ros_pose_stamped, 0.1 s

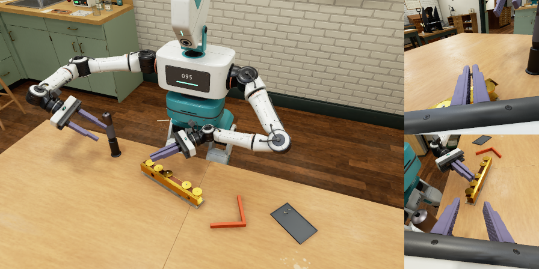R 459 -251 215, -15 81 -56, 97 0 -26, 50. L 422 -41 114, 70 -69 -17, -70 -71 0, 6. Base. Camera 1102 401 895, -73 -25 -64, -34 94 2
right_pose: {position: {x: 0.4593, y: -0.2511, z: 0.2150}, orientation: {x: -0.666, y: -0.581, z: -0.238, w: 0.404}}
right_gripper: {position: 0.0497}
left_pose: {position: {x: 0.4218, y: -0.0412, z: 0.1136}, orientation: {x: 0.708, y: -0.289, z: 0.597, w: 0.244}}
left_gripper: {position: 0.0060}
base: {forward: 0.0000, left: 0.0000, turn_left: 0.000}

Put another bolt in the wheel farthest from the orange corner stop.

right_pose: {position: {x: 0.4590, y: -0.2509, z: 0.2149}, orientation: {x: -0.666, y: -0.580, z: -0.237, w: 0.404}}
left_pose: {position: {x: 0.4097, y: -0.0623, z: 0.1016}, orientation: {x: 0.712, y: -0.284, z: 0.594, w: 0.244}}
left_gripper: {position: 0.0000}
